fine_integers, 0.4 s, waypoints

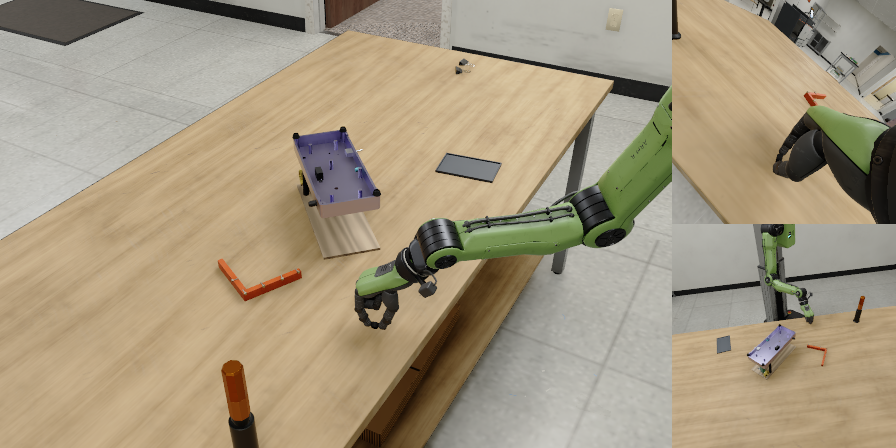R 525 -345 27, 2 -1 -100, 86 -50 2, 5, tips 16 33 125, 16 61 126, 6 44 69, -10 42 61. Base. Camera 782 578 937, -16 -80 -58, -97 23 -4
52497,-34524,2662,27074,15567,239,451,1553,3296,12472,1588,6101,12573,613,4395,6863,-992,4157,6058,0,0,0

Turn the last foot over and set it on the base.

52646,-34764,2462,29172,12675,2992,0,1694,3904,12354,1601,5505,12437,603,4369,6969,-989,4126,6118,-2,0,11
